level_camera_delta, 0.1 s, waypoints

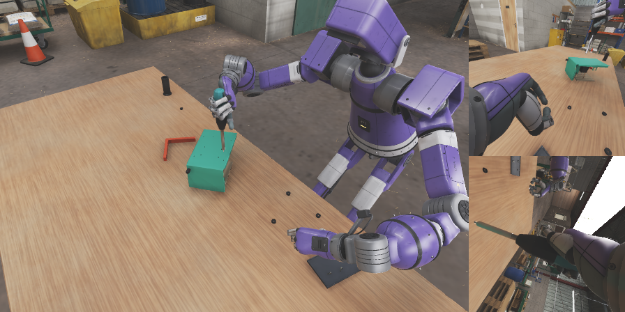R -85 512 786, -77 34 -54, 56 -5 -83, 0, tips 64 96 78, 21 40 88, 5 33 79, -11 25 62. L 190 721 510, 0 77 64, 100 5 -6, 0, tips 18 -36 106, 18 -59 108, 7 -43 74, -10 -40 66. Base. Camera 845, 0 65 76, 100 0 0

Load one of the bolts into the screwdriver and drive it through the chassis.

R499527519502487502500t500499501i500499492m500501491r500503493 L533519481484509497501t500500500i500501500m500500499r500500499 B500500500
